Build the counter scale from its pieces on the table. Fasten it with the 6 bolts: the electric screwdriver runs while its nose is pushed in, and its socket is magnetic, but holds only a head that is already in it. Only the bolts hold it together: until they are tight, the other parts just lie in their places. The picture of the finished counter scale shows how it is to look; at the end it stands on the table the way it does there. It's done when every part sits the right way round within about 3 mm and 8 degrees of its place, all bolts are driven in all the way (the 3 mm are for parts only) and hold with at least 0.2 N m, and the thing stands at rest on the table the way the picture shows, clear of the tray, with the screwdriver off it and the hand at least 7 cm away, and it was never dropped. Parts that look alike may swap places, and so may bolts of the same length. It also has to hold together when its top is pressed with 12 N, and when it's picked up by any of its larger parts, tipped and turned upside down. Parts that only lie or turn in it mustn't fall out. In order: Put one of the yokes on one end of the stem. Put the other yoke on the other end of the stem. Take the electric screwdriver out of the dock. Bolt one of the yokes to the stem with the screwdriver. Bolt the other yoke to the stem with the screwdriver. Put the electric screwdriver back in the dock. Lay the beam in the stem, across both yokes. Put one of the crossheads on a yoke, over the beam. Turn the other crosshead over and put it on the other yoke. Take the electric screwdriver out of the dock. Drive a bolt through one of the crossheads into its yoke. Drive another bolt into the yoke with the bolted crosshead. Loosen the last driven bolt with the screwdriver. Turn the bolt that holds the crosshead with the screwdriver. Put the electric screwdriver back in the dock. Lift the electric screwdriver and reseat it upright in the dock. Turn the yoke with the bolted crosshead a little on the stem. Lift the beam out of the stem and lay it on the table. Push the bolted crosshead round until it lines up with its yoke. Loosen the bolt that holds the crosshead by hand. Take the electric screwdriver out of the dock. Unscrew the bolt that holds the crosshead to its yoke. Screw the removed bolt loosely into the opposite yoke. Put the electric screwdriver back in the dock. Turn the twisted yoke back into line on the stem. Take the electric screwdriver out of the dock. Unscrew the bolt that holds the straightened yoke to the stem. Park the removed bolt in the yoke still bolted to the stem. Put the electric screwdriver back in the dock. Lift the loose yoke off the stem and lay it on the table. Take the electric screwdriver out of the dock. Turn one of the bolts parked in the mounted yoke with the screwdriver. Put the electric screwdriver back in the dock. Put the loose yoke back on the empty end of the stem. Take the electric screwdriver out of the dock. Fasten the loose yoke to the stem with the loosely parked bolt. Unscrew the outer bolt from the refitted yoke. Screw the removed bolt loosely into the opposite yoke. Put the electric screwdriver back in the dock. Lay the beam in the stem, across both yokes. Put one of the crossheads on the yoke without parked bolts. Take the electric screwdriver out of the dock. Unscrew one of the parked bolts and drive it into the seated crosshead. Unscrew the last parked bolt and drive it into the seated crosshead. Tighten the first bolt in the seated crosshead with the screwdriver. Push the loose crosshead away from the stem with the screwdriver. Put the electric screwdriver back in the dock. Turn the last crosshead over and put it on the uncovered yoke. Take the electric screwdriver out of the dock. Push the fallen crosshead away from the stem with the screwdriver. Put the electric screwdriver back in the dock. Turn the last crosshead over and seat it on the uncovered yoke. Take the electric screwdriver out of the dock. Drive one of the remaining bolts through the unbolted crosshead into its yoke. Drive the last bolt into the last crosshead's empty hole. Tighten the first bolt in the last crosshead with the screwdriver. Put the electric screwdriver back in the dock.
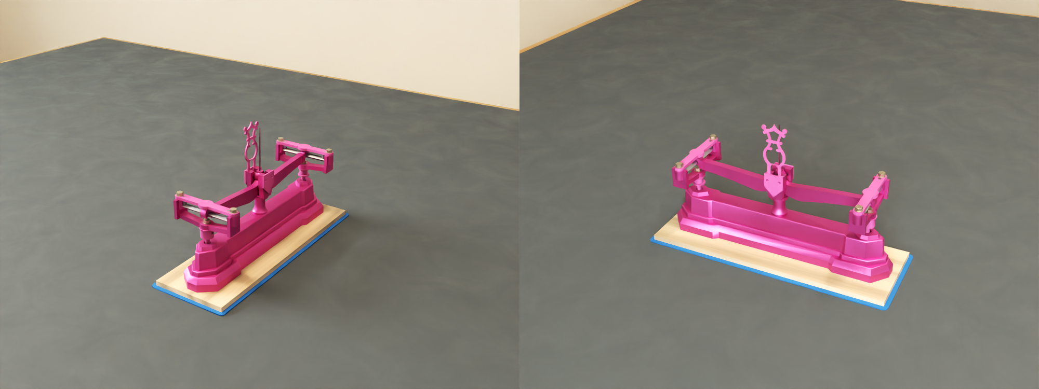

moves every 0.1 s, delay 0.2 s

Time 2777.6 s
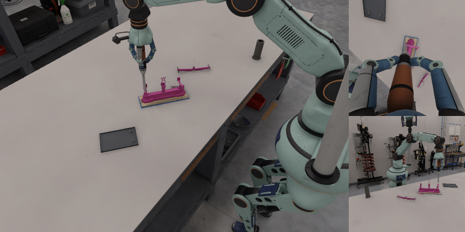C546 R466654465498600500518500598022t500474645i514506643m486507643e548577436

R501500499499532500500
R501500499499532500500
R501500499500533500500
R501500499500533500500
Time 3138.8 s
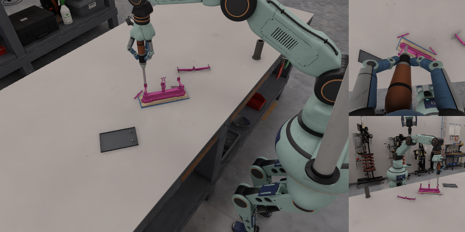C546 R466657480496600499597504524021t500474645i514506643m486507643e547584443

hold
hold
hold
hold
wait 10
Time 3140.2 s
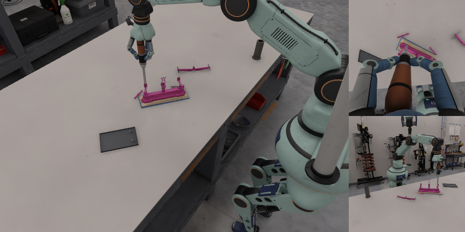C546 R466657480496600499597504524021t500474645i514506643m486507643e547584443

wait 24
R500500499500506500500
R500500499500514500500
R500500499500525500500
R500500498500534500500
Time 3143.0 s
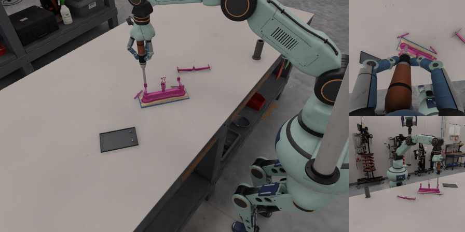C546 R466657479496600500598504517021t500474645i514506643m486507643e547584443

R500500499500523500500
R500500500500502500500
R500500501500481500500
R500500502500464500500
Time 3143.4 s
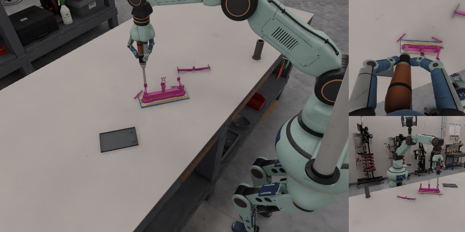C546 R466657479496600501598504483021t500474645i514506643m486507643e547584442

R499500503500457500500
R499500503500455500500
R499500502500462500500
R499500501500474500500
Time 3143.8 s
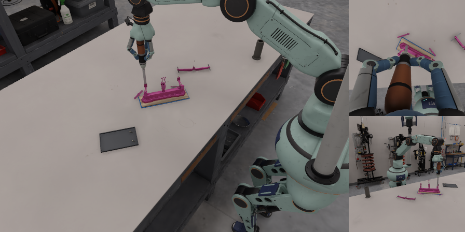C546 R465657480496600499590504544021t500474645i514506643m486507643e546586444

R500500500500497500500
R500500499500523500500
R501499498500532501500
R501499498500527501500
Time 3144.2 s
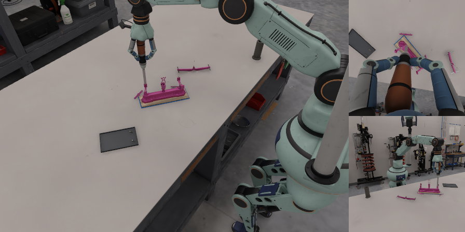C546 R465658480496600498587504549021t500474645i514506643m486507643e546587444

R501499498500517500500
hold
hold
hold
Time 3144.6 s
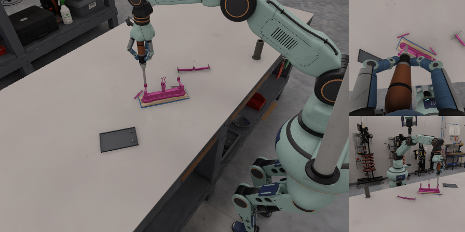C546 R466658479496600499597504524021t500474645i514506643m486507643e547585443

hold
hold
hold
hold
hold
hold
hold
Ri477482481
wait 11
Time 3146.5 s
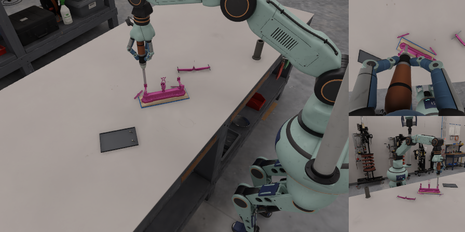C546 R466658480496600500597504524021t500474645i514506643m486507643e547585443

R500498500
hold
R500499500
hold
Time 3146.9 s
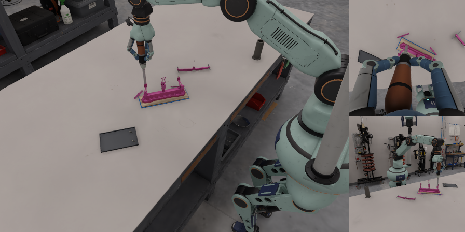C546 R466658480496600500597504524021t500474645i514506643m486507643e547585443

hold
hold
hold
hold
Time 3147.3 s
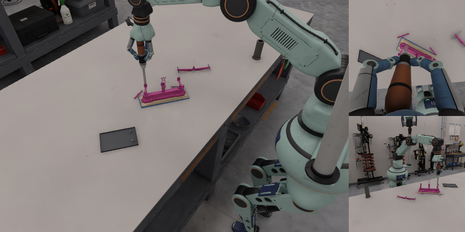C546 R466658480496600500597504524021t500474645i514506643m486507643e547585443

hold
hold
hold
R501499500
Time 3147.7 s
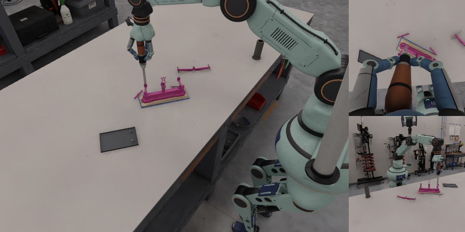C546 R466658480496600500597504524021t500474645i514506643m486507643e547585443

hold
hold
hold
hold
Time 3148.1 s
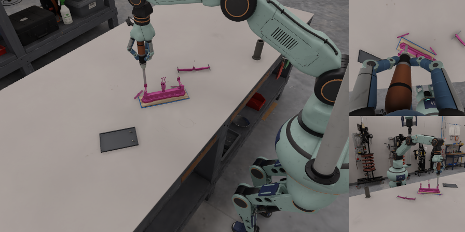C546 R466658480496600499597504524021t500474645i514506643m486507643e547585443

hold
hold
hold
hold
hold
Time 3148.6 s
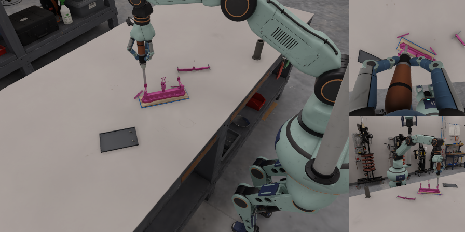C546 R466658480496600499597504524021t500474645i514506643m486507643e547584443

hold
hold
hold
hold
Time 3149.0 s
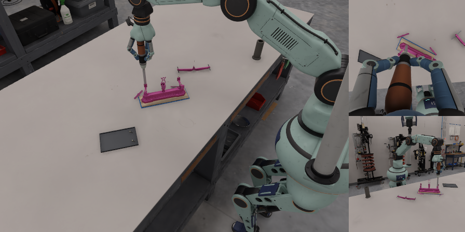C546 R466658480496600499597504524021t500474645i514506643m486507643e547584443

hold
R500498500m520481483
hold
R500499500
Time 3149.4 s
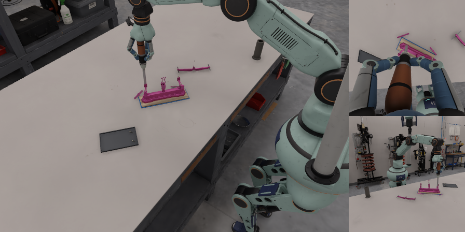C546 R466658480496600499597504524021t500474645i514506643m486507643e547584443

hold
hold
hold
hold
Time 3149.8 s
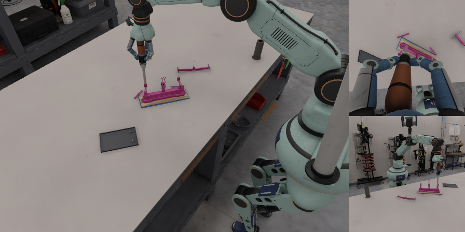C546 R466658480496600499597504524021t500474645i514506643m486507643e547585443

hold
hold
hold
hold
